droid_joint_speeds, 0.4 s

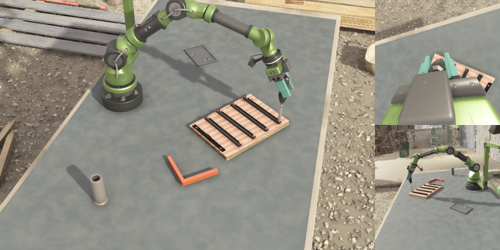R joints -15 46 -27 61 7 56 -21, 646 6 174, 47 -3 -88, -7 -100 0, 34. Camera 716 -1380 1203, -23 71 -66, 96 29 -2

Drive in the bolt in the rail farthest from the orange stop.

[0.02, 0.00, 0.00, 0.00, 0.00, 0.01, -0.02, 1.00]
